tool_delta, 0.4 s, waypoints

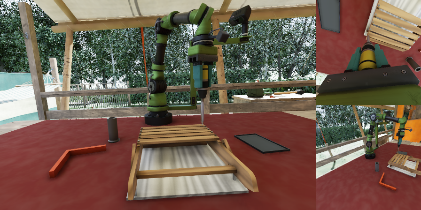R 156 15 514, 0 100 0, -85 0 -52, 34. Camera 243, -1 16 99, 100 5 0

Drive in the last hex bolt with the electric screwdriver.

R501500504500500500490
